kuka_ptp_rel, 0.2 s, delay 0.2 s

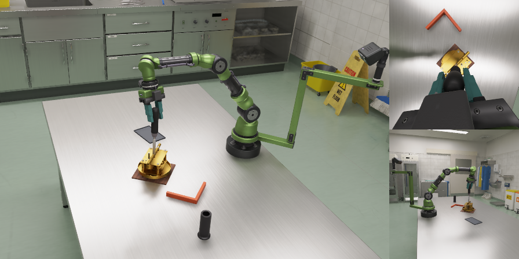R joints 49 32 7 58 -27 116 -144, 376 -303 281, 12 24 -96, 89 -46 0, 38. Camera 1715 333 1079, -82 -28 -50, -36 93 7

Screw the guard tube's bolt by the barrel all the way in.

PTP_REL {A1 0.12, A2 0.08, A3 -0.02, A4 -0.12, A5 -0.08, A6 0.13, A7 -0.20}
GRIP(0.0)
